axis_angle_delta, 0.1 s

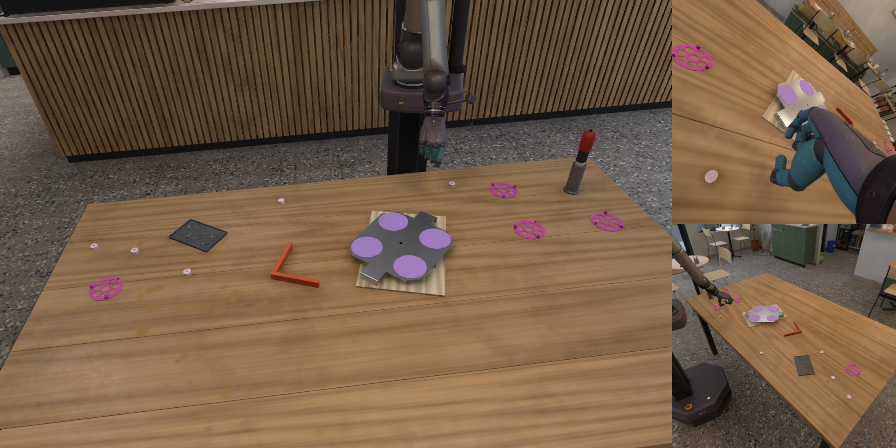R 435 86 125, -1 0 -100, 100 0 -1, 16, tips 17 25 106, 17 69 108, 6 43 74, -10 40 66, -21 39 59. Base. Camera 1681 -10 877, -77 -14 -62, -14 99 -4

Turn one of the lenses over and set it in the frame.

position: -3.5 4.1 -4.1; rotation: -0.60 -0.73 0.32 0.5; gripper: 1.7; thumb: 0.0 0.0 0.0; index: 0.0 0.0 0.0; middle: 0.0 0.0 0.0; ring: 0.0 0.0 0.1; little: 0.0 0.0 0.1
